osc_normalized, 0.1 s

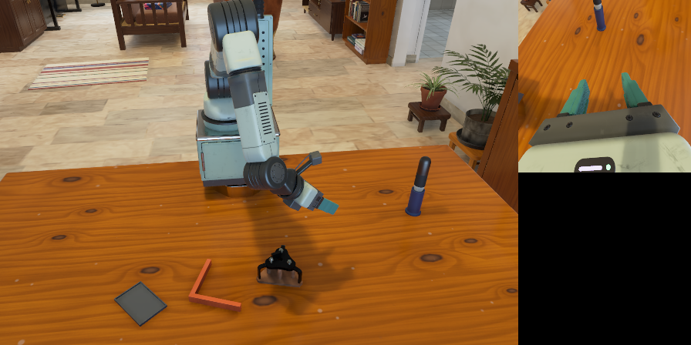R 391 197 188, -31 70 -64, 90 43 3, 59. Camera 1198 -45 817, -83 8 -55, 10 99 -1

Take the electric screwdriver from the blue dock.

[-0.054, 0.121, 0.041, -0.060, -0.033, -0.010, -0.27]
